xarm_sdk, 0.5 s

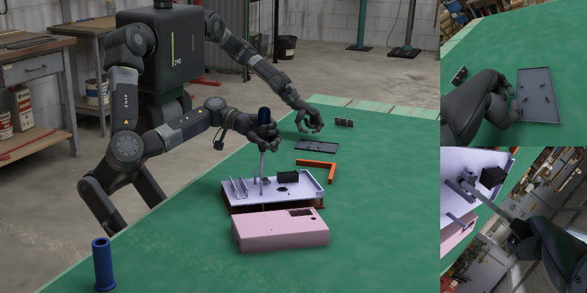R 476 -196 181, 70 -70 -11, 69 71 -15, 0, tips 17 48 122, 23 58 124, 5 51 125, -10 37 75, -23 36 73. L 403 334 30, 19 -30 -93, -85 -53 0, 3, tips 18 -34 106, 18 -60 108, 6 -43 74, -10 -40 66, -22 -39 59. Base. Camera 1030 -1446 719, -46 81 -37, 87 49 -1
right.set_servo_cartesian([476.0, -196.4, 181.3, -125.9, 79.3, -170.3])
right.set_gripper_position(0)
right.move_thumb(16.7, 47.7, 122.4)
right.move_index(23.5, 58.4, 123.8)
right.move_middle(5.4, 50.9, 124.5)
right.move_ring(-9.8, 36.9, 74.6)
right.move_little(-22.6, 35.9, 72.5)
left.set_servo_cartesian([402.5, 334.3, 30.1, -179.8, -20.8, -58.3])
left.set_gripper_position(25)
left.move_thumb(17.7, -33.9, 106.5)
left.move_index(18.2, -60.1, 108.1)
left.move_middle(6.1, -43.2, 74.0)
left.move_ring(-10.1, -40.0, 65.9)
left.move_little(-21.5, -38.6, 59.4)
base.move(0.0, 0.0, 0.0)

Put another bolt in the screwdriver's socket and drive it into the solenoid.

right.set_servo_cartesian([469.8, -197.0, 180.8, -126.0, 79.3, -170.4])
right.set_gripper_position(3)
right.move_thumb(16.3, 52.6, 120.5)
right.move_index(23.1, 56.1, 123.4)
right.move_middle(5.4, 47.8, 123.0)
right.move_ring(-10.3, 40.6, 66.0)
right.move_little(-21.4, 38.9, 60.0)
left.set_servo_cartesian([402.6, 334.2, 30.1, -179.8, -20.8, -58.3])
left.set_gripper_position(23)
left.move_thumb(17.0, -34.0, 106.5)
left.move_index(18.5, -60.1, 108.0)
left.move_middle(6.0, -44.0, 74.4)
left.move_ring(-10.1, -39.9, 65.9)
left.move_little(-21.3, -38.6, 59.4)
base.move(0.0, -0.1, 0.0)
